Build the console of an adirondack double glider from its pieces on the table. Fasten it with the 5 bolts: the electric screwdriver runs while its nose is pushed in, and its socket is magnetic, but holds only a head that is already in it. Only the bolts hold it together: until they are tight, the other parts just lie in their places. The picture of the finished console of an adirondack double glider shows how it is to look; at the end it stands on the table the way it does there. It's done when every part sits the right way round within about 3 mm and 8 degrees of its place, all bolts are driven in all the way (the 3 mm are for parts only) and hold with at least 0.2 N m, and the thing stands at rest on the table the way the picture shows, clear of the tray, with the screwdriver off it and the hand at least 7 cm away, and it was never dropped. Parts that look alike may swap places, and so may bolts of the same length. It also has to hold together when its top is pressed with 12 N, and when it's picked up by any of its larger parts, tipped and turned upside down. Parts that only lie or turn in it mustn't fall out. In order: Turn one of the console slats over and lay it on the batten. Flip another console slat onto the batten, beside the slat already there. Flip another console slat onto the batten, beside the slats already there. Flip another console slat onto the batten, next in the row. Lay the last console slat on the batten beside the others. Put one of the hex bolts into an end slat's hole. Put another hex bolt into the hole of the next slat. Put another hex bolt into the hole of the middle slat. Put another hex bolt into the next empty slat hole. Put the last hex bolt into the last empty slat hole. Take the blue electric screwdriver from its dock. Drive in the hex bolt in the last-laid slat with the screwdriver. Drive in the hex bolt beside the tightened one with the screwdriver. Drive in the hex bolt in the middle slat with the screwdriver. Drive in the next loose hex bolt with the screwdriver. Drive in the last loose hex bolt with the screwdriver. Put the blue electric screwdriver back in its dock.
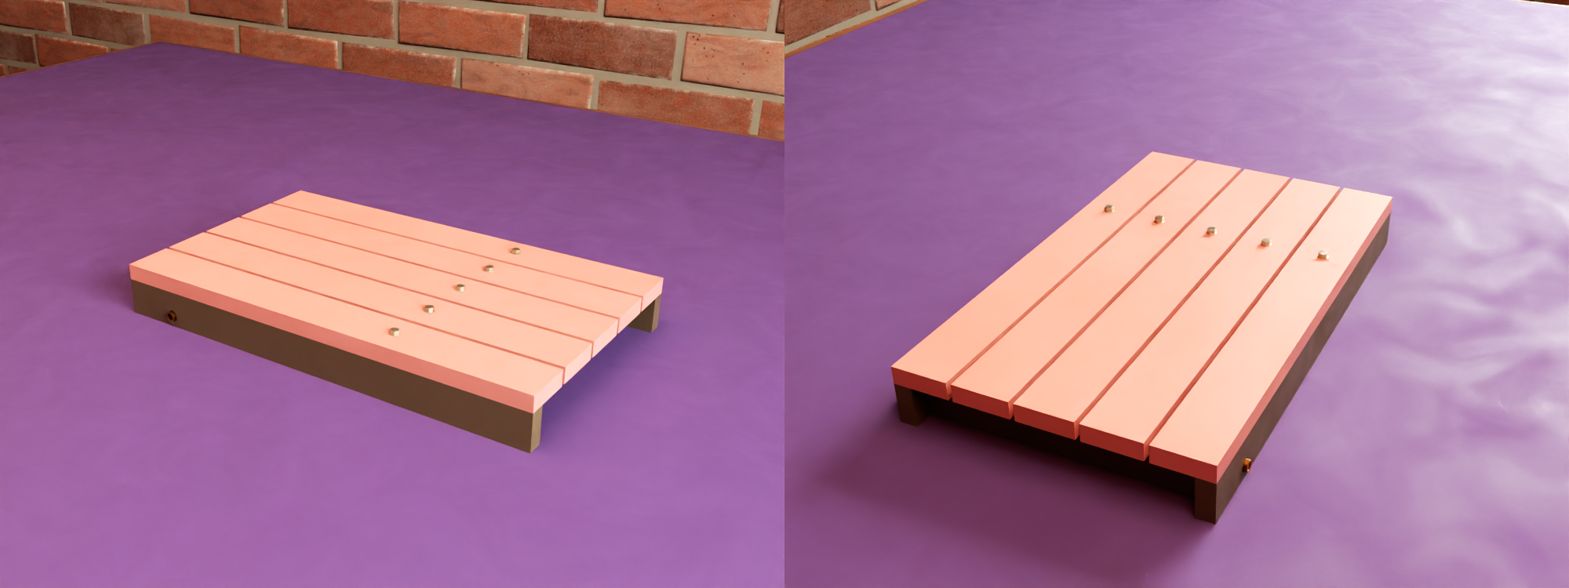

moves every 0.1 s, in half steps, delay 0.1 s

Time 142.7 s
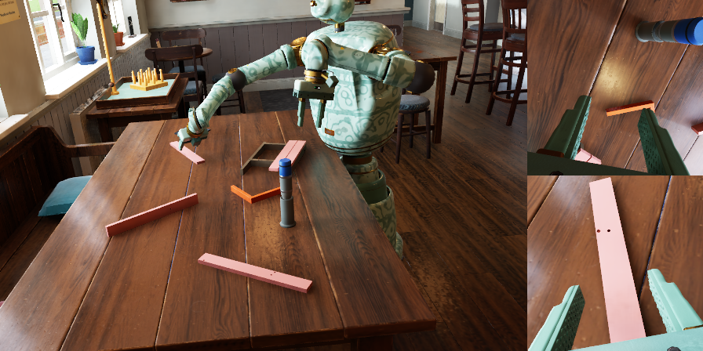C523 R408660720463569562586499551062e463597745 L526604589483598488405481477047e604572586

R499528504
R499518502
R502510501
hold
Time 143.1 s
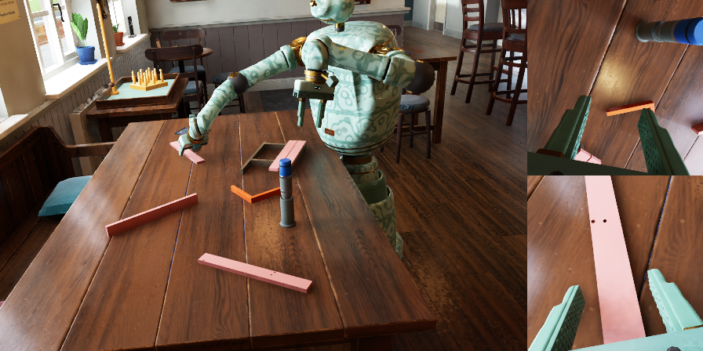C523 R408666721463569562586500551062e464601743 L526604589483598488405481477047e604572586

hold
R500498500
hold
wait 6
R500498500500500500460
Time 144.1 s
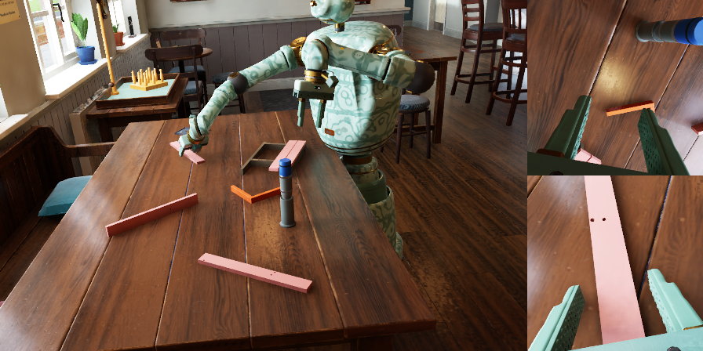C523 R408666721463569562586500551062e464601744 L526604589483598488405481477047e604572586

R500498500500500500460
R502498501500500500460
R502500501
hold
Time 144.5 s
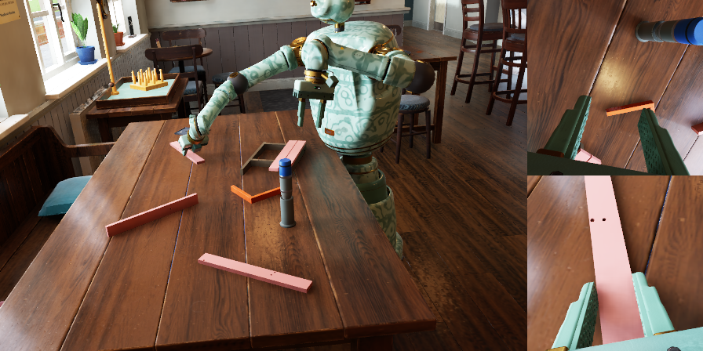C523 R408666721463569562586500551034e464601743 L526604589483598488405481477047e604572586

hold
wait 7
R500488500 L495498514505500504505
R500466500 L488500536516498509500
R506442499496500499500 L479500564528496516500
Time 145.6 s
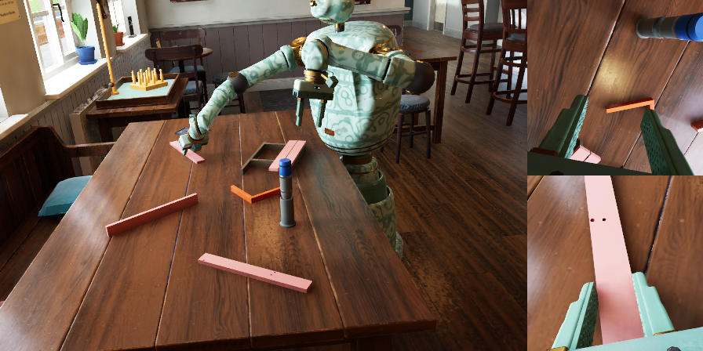C523 R408665721463569562586500551034e464601744 L525604591482598490405480476052e604572586

R514428495492500497500 L471498588540496520500
R528422486486500489500 L464496603548496523504
R544422475476500482500e480444543 L462496609552494524500
R554422468470498480500 L462494609553494523503
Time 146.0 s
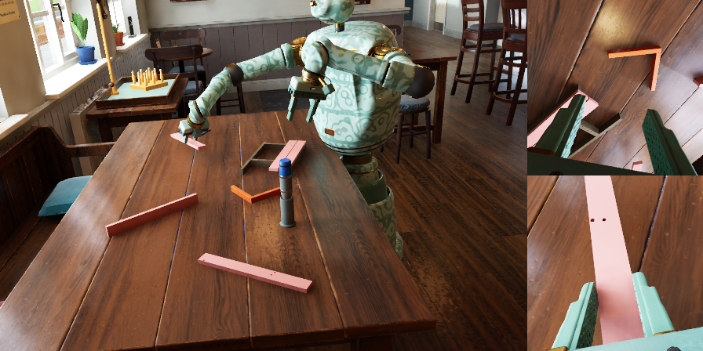C523 R412650719466576555585500552034e460593751 L518604609467593517410474466056e604575586

R560420467466498479500 L462492609553496523500
R561422469465500476500 L462492609554498521503
R561424466465498476500 L464490608554498521500
R563426463465498476500 L465490606554500518500
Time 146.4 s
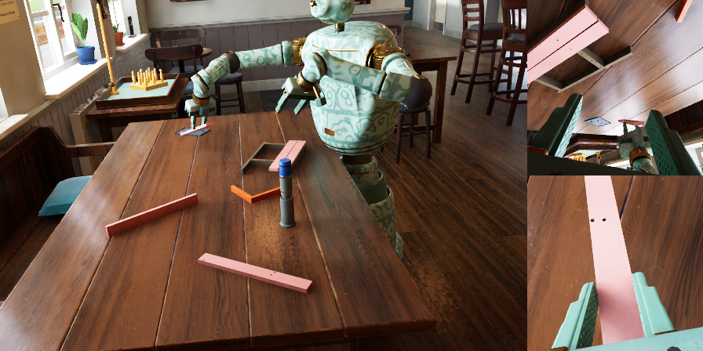C523 R424634712479592534585500553034e457582761 L510603632453574548415477454062e603582587

R567426461462498477500 L469488604554502518500
R570426460461498475500 L472490589549500515500
R576428460459496474500 L481492568537500511500e486538509
R578430456455496473500 L489494542522500507500
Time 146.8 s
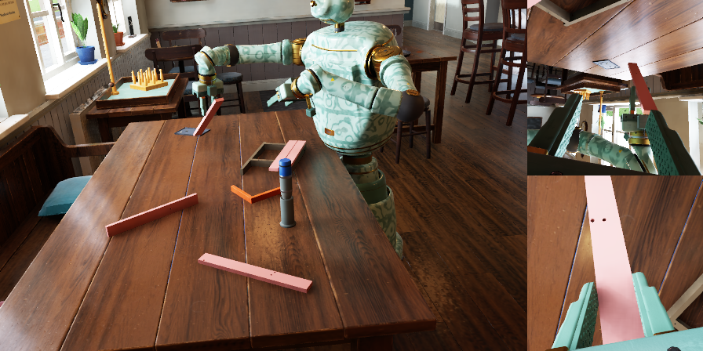C523 R438619703494600507584501555034e457575769 L503601652447547570417485447062e598593588

R579432455453498472500 L497498518
R582436454453496472500 L499500504503500502500
R586442452452496471500
R587448451449496471500
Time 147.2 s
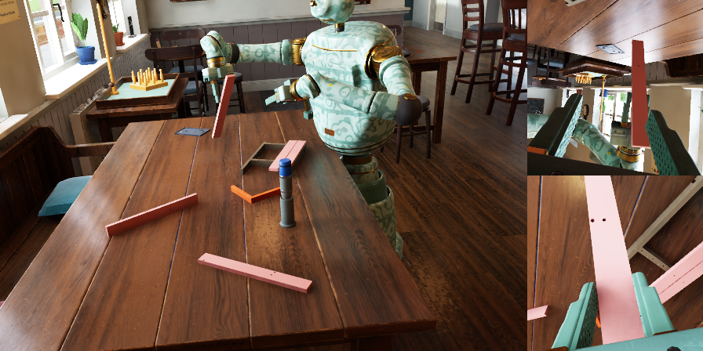C523 R455606694513596474583504556034e458575776 L502601655446541573417487446062e597596589

R586452452449496471500 L502498501
R585458454449496471500
R585462454447496470500
R584468456448498473500
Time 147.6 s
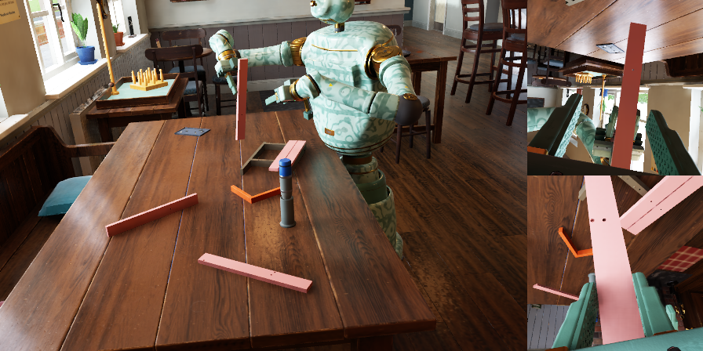C523 R473597684532576443582508556034e459582781 L502601655446541573417487446062e597596589

R583472457448498473500
R573476463454498475500
R557482471463498479500
R537488481475498486500
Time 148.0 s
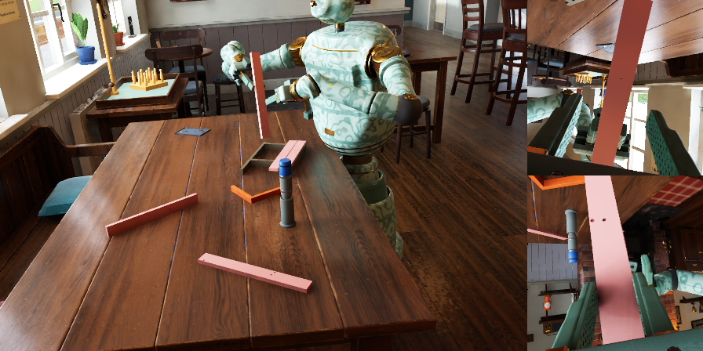C523 R489592675544545423583512554034e462595784 L502601655446541573417487446062e597596589

R519494492488500493500
hold
hold
hold
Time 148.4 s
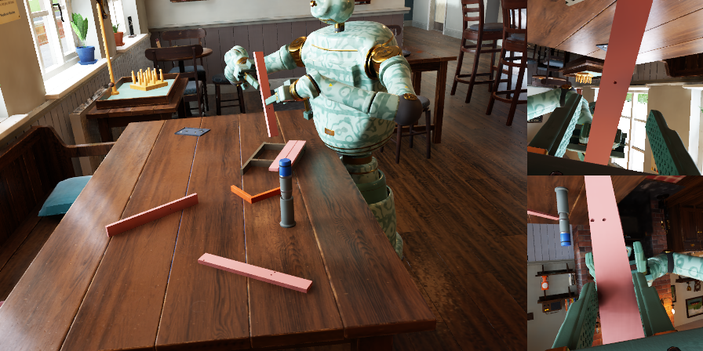C523 R492591674546537419584512553034e463601784 L502601655446541573417487446062e597596589

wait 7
L496498509
L489498522500502500500
L482498534
L477498540501500498500
